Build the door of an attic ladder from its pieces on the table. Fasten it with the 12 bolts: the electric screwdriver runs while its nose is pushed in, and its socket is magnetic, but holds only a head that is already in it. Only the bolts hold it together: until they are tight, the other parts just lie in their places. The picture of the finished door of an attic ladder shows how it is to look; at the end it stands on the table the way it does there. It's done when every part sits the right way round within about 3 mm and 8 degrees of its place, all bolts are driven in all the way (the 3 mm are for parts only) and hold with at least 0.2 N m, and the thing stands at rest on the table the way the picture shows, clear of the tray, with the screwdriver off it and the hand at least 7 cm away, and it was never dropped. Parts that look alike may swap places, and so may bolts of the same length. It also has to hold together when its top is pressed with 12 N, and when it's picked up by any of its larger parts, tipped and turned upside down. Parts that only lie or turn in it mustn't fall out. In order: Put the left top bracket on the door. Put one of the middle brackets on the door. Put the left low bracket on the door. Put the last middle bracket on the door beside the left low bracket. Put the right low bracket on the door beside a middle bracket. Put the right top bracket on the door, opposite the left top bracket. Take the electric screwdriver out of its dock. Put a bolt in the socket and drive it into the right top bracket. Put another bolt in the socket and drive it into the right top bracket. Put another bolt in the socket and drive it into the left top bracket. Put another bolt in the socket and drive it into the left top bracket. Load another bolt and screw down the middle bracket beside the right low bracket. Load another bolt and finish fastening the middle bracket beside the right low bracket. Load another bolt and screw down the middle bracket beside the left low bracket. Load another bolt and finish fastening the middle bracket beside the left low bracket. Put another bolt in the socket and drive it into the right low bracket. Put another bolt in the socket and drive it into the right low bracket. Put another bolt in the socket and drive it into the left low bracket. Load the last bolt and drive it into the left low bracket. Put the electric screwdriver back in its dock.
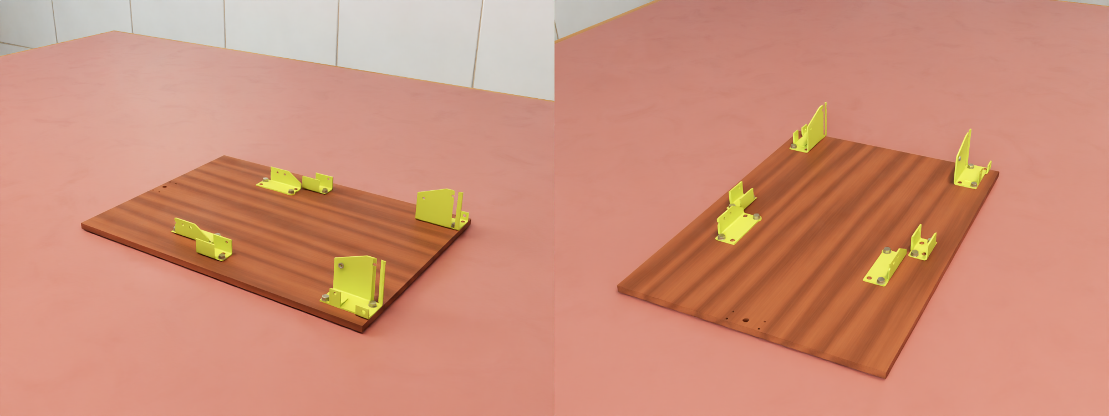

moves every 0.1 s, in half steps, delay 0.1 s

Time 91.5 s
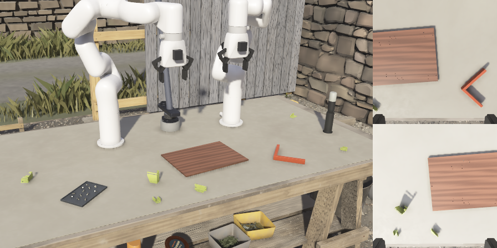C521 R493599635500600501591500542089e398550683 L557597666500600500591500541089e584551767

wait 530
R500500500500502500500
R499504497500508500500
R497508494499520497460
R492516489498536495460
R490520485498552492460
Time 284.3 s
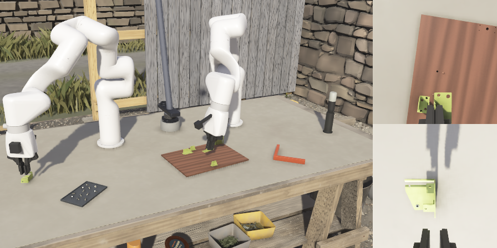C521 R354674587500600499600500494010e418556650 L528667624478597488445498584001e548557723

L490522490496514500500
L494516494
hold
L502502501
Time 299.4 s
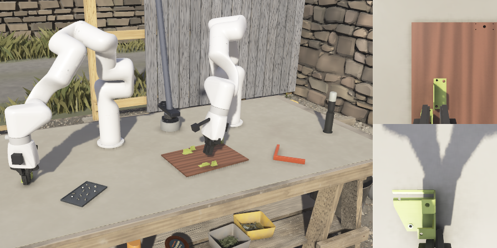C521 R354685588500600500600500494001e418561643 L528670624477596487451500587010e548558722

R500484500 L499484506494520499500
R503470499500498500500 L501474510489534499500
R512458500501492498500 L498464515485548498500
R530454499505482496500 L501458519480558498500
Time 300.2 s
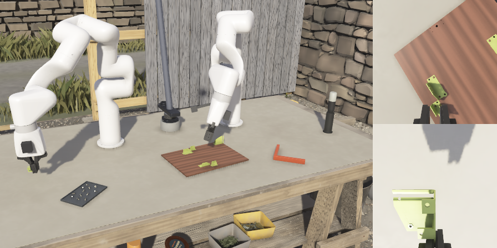C521 R370670587507600506596492526001e418553657 L528655631468593481519526595010e560551734

R604472498509432480500 L498454520473562494500
R606480499508432477500 L498458517475556495500
R608484498506432476500 L501464514481544497500
R608486503504432472500 L503474511486532497500
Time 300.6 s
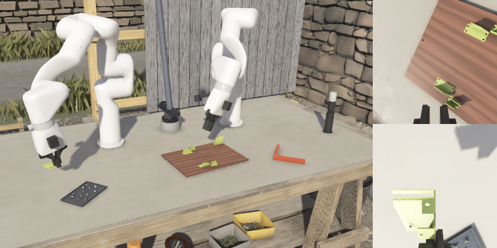C521 R391665587516597517570477567001e419552661 L528646634463591478555540574010e565549742

R609486505503432470500 L501484507491520500500
R606488511501434469500
R605488512500436468500 L500500500
R601486515496436466500
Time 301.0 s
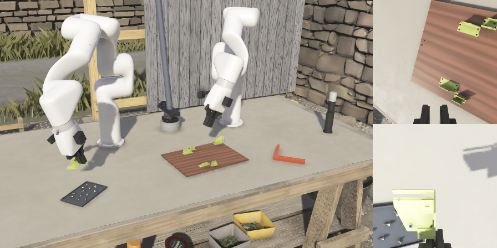C521 R414663589526593528524466591001e420552661 L528644635462590478561542567010e566548744

R601486515495436463500
R601488519495440463500
R604490523493438459500
R599494527491440458500
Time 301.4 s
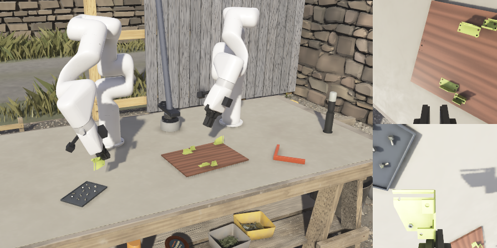C521 R435660593535586537473471592001e423552661 L528644635462590478561542567010e566548743

R596496533489442457500
R597498535487444457500
R597498540487444454500
R591502541487448454500
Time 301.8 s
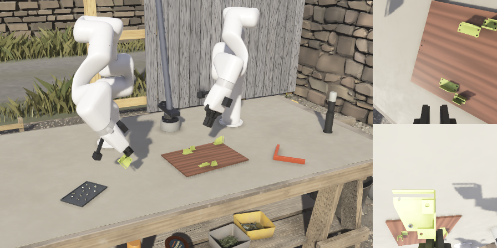C521 R455659600542578547432494573001e425552660 L528644635462590478561542567010e566548743

R592502544484450450500
R593504547482452449500
R594504549481452448500
R592504553479454447500
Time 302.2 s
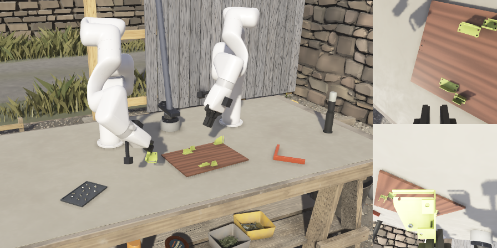C521 R475660610550567555414529542001e428553659 L528644635462590478561542567010e566548743

R589502554479458447500
R589502554478460445500
R588500555478462445500
R585496556476464444500
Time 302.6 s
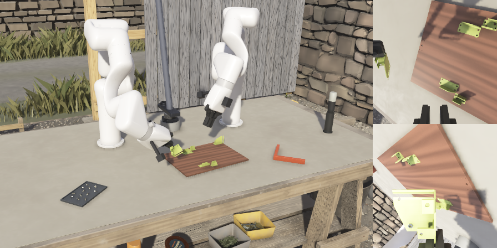C521 R493660621556555561425565510001e432555657 L528644635462590478561542567010e566548743

R585492556475466445500
R575494550477472451500
R563494544480478457500
R544494531485484469500
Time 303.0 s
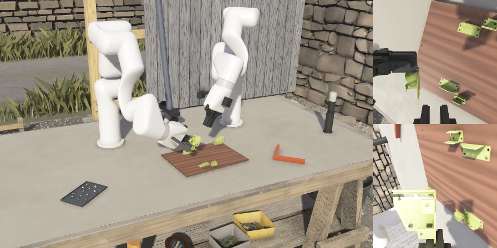C521 R509659632560545566454587483001e435556657 L528644635462590478561542567010e566548743

R525496516492492482500
R511498506
R502500501499500497500
hold
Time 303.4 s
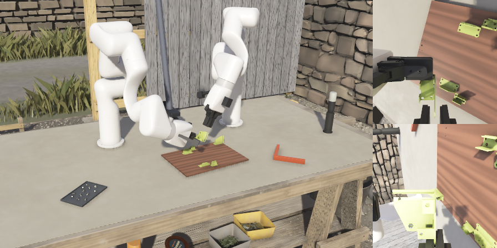C521 R513658634562542566462590478001e436556656 L528644635462590478561542567010e566548743

hold
R500500500
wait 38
L499506497
L496516495498500499500
L490526492
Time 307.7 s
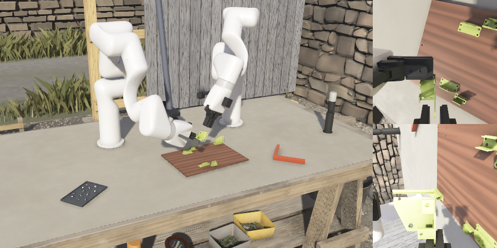C521 R513658634562542566462590478001e436556656 L528646635462590478561542567010e566549742

L487530491498502499500
L489528491
L492522493
L493514496
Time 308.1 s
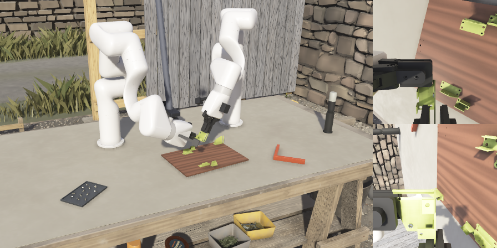C521 R513658634562542566462590478001e436556657 L526651633462590478562543566010e563549738

L496510498
hold
L500502500
hold
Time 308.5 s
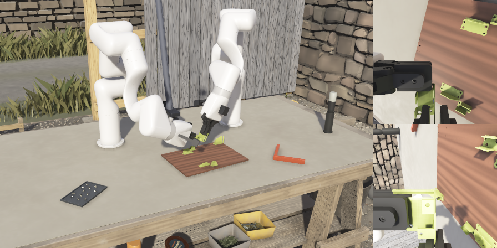C521 R513658634562542566462590478001e436556656 L525653633462590478562543566010e562550737

L500500500500500500490
hold
hold
hold
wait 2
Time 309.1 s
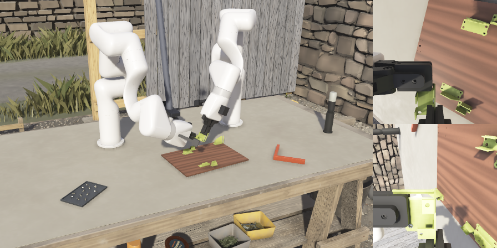C521 R513658634562542566462590478001e436556657 L525653633462590478562543566001e562550737

hold
hold
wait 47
R500500500500500500514
R500500500500500500503
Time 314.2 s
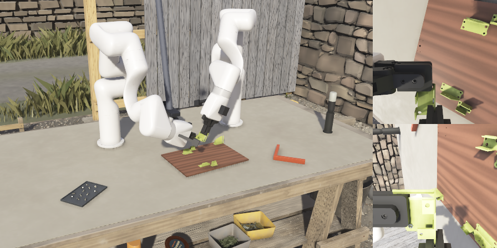C521 R513658634562542567462590478001e436556656 L525653633462590478562543566000e562550737

R498500499
R497498496
R491494491
R484488480
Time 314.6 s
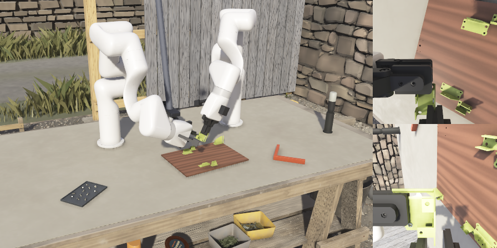C521 R512658634561542567462590478008e436556656 L525653633462590478562543566000e562550737

R471484466497500501508
R459486450495502502500 L502500501503498499500
R447490439489502503500 L508500502505494498500
R440502430483504506500 L519502503508484498500
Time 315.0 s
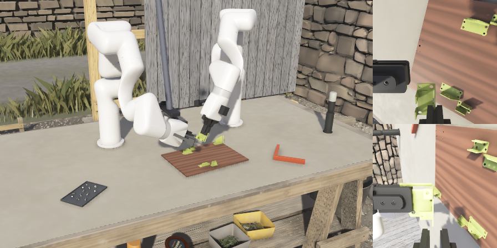C521 R506656626562544565461589476017e433555656 L525653633463590478561542567000e562550737

R436508421477504508500 L533506507513474498500
R433516422475504512500 L546510512521460495500
R428516419471504511500e494498503 L559512517526450494500
R427516421471504511500 L566512518529442493500
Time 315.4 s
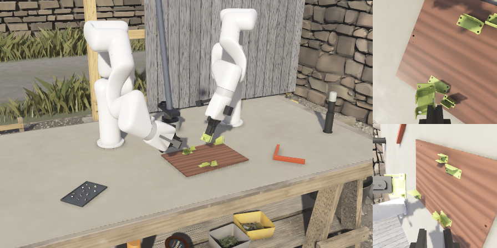C521 R492657610560558555455581463016e430555656 L533654635470593481545532584000e563549738

R425518424473504512500 L572514519528438490500
R422518425473504512500 L573512522527436488500
R422518430471504511500 L571512521524436486500
R420518433471504511500 L568514522521436487500
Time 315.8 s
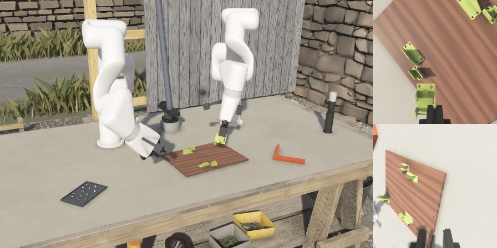C521 R476661595557572540448569450016e428555656 L547657639483598489505512599000e565549739

R415518435472504514500 L568518522519438486500
R412516440472504514500 L563518519517442486500
R412514445472504514500 L550520516512452486500
R409512450472504514500 L537524511508466490500
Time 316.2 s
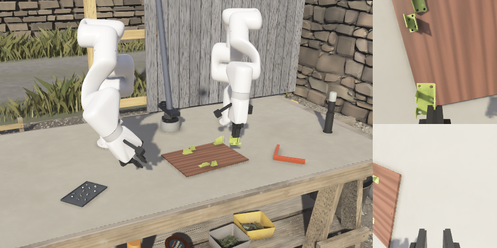C521 R458664581551583523441553439016e426554656 L561660643496600497464501593000e566549738

R405510452472502514500 L525528509506478494500
R401510457473502515500 L510524503
R400510461473504515500 L503514499
R399506463473504515500
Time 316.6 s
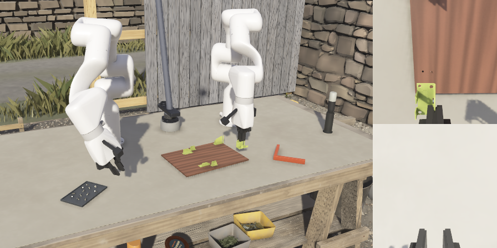C521 R439667572542591505435534432016e423553657 L565665644500600500451500587000e564550735

R399508467473502515500 L497502501500500500500
R405516470475502516500
R408524472476502514500
R415534476479502513500 L500500500
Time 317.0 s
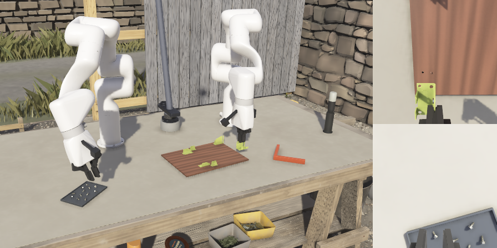C521 R418669565532594487431514429016e420553657 L565666644500600500451500587000e564550735

R428538481482502513500
R455540487488502509500
R473538492493502505500
R491528495
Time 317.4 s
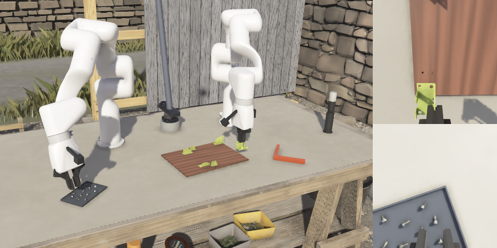C521 R405677562525594477430501428016e420556651 L565666644500600500451500587000e564550735

R497516496
R504506497
hold
hold
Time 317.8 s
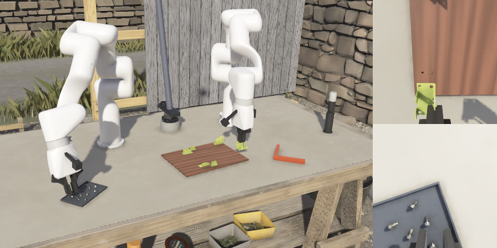C521 R404680561525594476430500429016e420557649 L565666644500600500451500587000e564550735

hold
hold
hold
hold
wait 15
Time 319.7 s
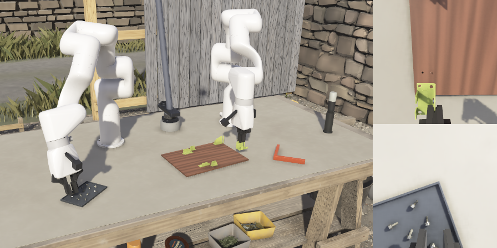C521 R404680561525594476430500429016e420557649 L565666644500600500451500587000e564550735

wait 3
L500506500
L498514499
L498526499e482506483
L498532499
L500530500
